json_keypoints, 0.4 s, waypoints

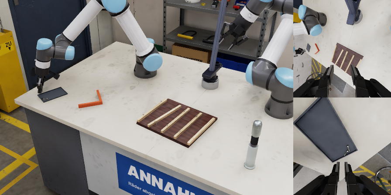R 619 -764 65, 16 -21 -97, 80 60 0, 12. L 209 143 386, 13 -48 -87, -23 84 -50, 42. Camera 1658 631 1026, -71 -46 -54, -54 84 -2
{"right": {"points": [599.8, -739.5, 181.2, 605.6, -773.9, 65.3, 631.6, -754.6, 65.4]}, "left": {"points": [193.9, 200.8, 490.2, 202.2, 168.7, 370.8, 216.2, 116.8, 401.9]}}

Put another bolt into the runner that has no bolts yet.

{"right": {"points": [600.5, -732.3, 185.9, 611.3, -765.5, 69.9, 634.1, -742.5, 70.0]}, "left": {"points": [193.9, 201.0, 490.3, 202.1, 168.9, 370.8, 216.2, 117.0, 401.9]}}
